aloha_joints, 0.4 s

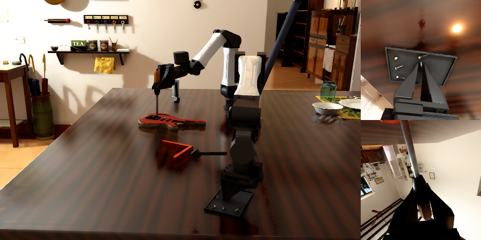R joints 29 0 135 -40 70 -2, 436 -24 931, 65 76 -9, -76 65 -1, 27. L joints -80 35 83 62 91 73, 168 692 776, -1 1 -100, -45 -89 0, 14. Camera 263 1599 1262, 4 -96 -28, -100 -4 1
[-1.399, 0.609, 1.445, 1.079, 1.585, 1.273, 0.19, 0.511, -0.007, 2.365, -0.690, 1.218, -0.042, 0.36]

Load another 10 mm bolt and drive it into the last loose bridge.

[-1.399, 0.609, 1.423, 1.098, 1.585, 1.226, 0.22, 0.511, -0.007, 2.365, -0.690, 1.218, -0.042, 0.23]
